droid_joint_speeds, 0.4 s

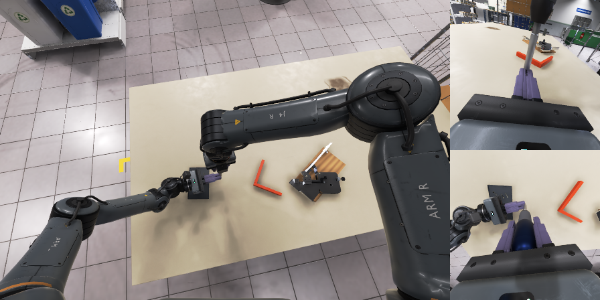R joints 97 3 -117 98 -62 3 -10, 406 19 221, 1 1 -100, 25 -97 -1, 35. L joints 39 30 -114 64 40 37 -120, 404 30 57, 26 -96 -11, -97 -26 0, 2. Torso joints 526. Base. Head 0 69. Camera 216 0 873, 36 0 -93, 0 -100 0

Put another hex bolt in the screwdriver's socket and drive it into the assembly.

[-0.08, 0.02, 0.15, -0.05, -0.18, -0.04, 0.98, 1.00, 0.04, 0.04, -0.03, 0.10, -0.01, -0.04, -0.02, 0.95, -0.017, 0.000, 0.000, 0.000, 0.00, 0.00]
